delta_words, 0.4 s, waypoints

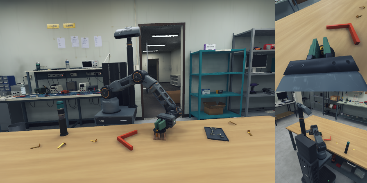R 101 300 692, -69 13 -72, -72 -1 69, 15. Base. Camera 369, -1 15 99, 100 4 0

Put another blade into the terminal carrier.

R up 4 tipaway 0 open 11 B500500500
